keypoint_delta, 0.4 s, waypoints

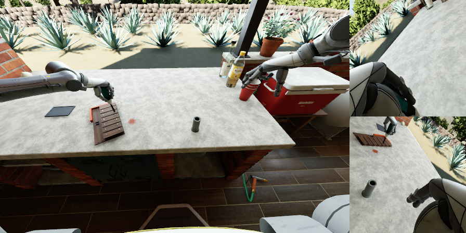R 357 273 420, 0 100 0, -79 0 61, 104, tips 9 -10 133, 26 112 135, 7 112 136, -11 43 71. L -388 414 551, 0 100 7, -50 6 -86, 22, tips 16 -32 133, 25 -65 135, 6 -75 136, -12 -65 131. Base. Camera 554, 0 72 69, 100 0 0

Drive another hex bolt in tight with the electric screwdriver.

R500500500496500503503500498t500500501i500500500m500500500r500501498 L501498498507500512492502486t496475491i499505498m501515495r501504499 B500500500
